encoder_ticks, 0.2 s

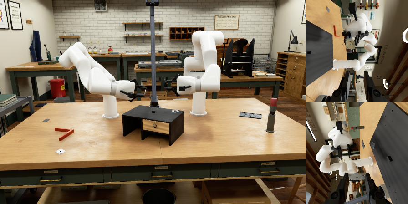R joints 107 -43 -95 127 40 65 -21, 441 -98 276, -31 93 -19, -4 -21 -98, 36. L joints 19 4 -18 132 80 99 -49, 411 69 300, -26 -97 -3, -3 -2 100, 30. Camera 1756 -84 585, -96 4 -27, 5 100 -1
3261,1554,971,3494,2501,2786,1807,36,2268,2094,1844,3554,2954,3174,1496,30

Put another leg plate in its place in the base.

3251,1493,1024,3567,2592,2699,1713,0,2277,2092,1855,3566,2980,3170,1503,30
